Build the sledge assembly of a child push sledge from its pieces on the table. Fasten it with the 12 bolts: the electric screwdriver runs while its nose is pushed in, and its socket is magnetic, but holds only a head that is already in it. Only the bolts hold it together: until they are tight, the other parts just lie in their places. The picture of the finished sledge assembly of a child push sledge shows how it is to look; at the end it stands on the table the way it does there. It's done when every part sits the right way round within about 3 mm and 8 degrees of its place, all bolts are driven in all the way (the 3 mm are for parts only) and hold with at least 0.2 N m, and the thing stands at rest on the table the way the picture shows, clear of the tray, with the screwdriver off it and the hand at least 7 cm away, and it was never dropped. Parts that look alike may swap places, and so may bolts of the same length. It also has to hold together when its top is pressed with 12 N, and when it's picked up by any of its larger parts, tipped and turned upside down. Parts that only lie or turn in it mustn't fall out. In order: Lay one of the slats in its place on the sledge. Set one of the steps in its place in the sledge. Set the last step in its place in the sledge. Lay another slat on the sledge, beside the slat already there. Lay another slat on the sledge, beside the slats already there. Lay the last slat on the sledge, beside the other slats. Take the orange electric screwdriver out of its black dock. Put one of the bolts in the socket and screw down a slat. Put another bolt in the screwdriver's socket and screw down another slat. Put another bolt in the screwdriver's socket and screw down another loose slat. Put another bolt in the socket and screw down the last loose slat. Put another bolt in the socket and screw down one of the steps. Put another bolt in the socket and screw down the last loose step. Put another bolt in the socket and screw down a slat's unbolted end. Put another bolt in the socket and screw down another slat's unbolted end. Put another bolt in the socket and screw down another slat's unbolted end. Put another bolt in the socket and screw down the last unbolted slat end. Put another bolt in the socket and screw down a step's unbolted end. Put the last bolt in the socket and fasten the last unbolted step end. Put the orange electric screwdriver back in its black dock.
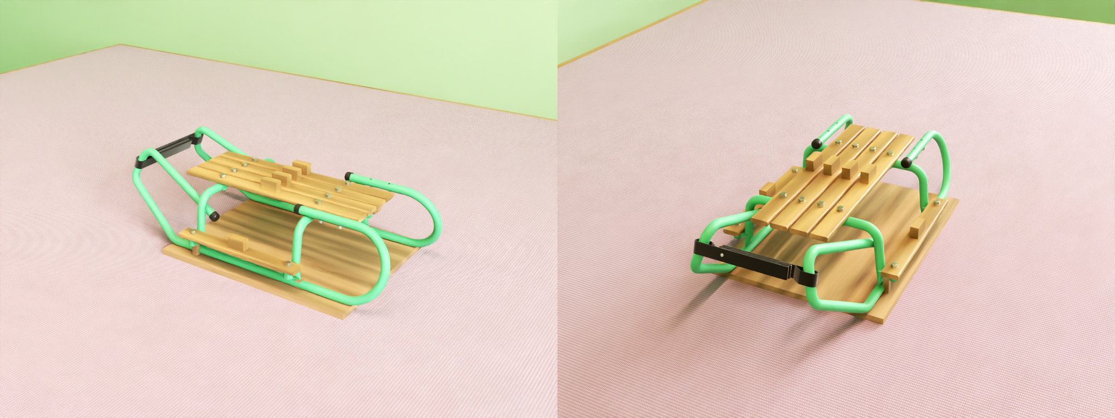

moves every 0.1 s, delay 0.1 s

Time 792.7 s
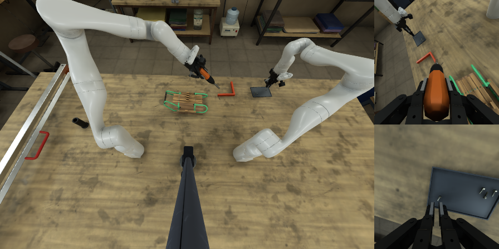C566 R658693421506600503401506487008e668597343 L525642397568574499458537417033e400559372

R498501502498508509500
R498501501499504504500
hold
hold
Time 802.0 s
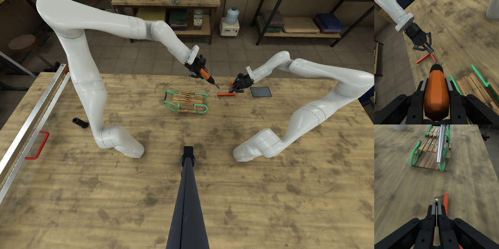C566 R570681396424565494493501600002e674608339 L525643397568573499459537417033e400559373

R474488496501510507500
R481489498501506504500
R489492500501503502500
R493494500
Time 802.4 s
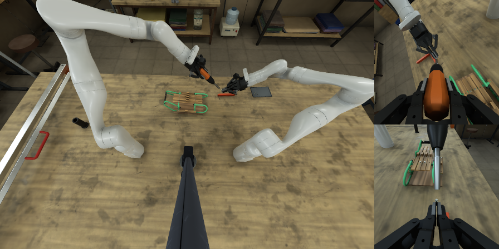C566 R562677396420560502503501600002e675607336 L525643397568574499458537417033e400559373

hold
R499498501
hold
hold
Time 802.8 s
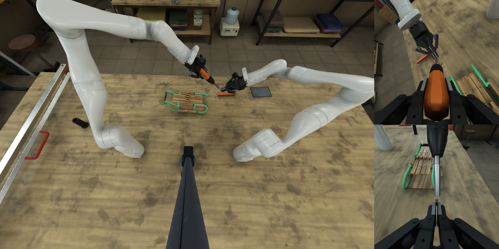C566 R561676396420560502503500600002e675607336 L525642397568574499458537417033e400559372

hold
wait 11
R499499500
R497498500
R496497500
